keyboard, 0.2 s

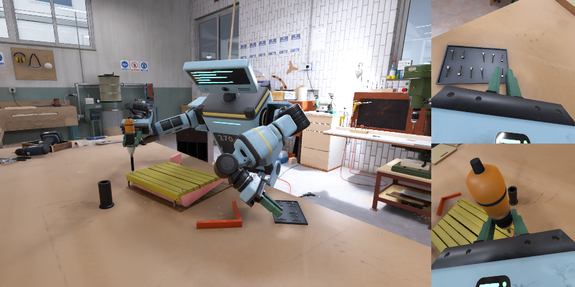R -336 209 944, 1 56 -83, -100 0 -1, 35. L 188 362 681, 76 61 -25, -31 0 -95, 13. Base. Camera 1153, 0 22 98, 100 0 0

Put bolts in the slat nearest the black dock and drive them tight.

R> a1 r1 s1 x35
